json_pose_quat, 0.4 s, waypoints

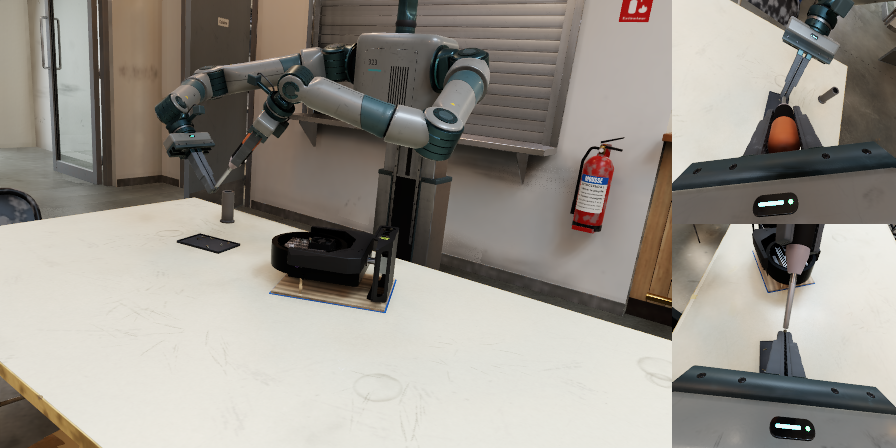R 646 -199 167, 0 69 -73, 100 -1 -1, 2. L 647 -92 267, -1 -68 -73, -84 -40 38, 35. Base. Camera 1597 917 475, -78 -57 -26, -60 79 8
{"right": {"position": [0.646, -0.199, 0.167], "rotation": [0.262, -0.661, -0.652, -0.262], "gripper": 0.002}, "left": {"position": [0.647, -0.092, 0.267], "rotation": [0.323, 0.819, -0.443, 0.169], "gripper": 0.035}, "base": [0.000, 0.000, 0.000]}

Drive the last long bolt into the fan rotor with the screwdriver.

{"right": {"rotation": [0.263, -0.662, -0.651, -0.262], "gripper": 0.000}, "left": {"position": [0.646, -0.095, 0.263], "gripper": 0.025}}
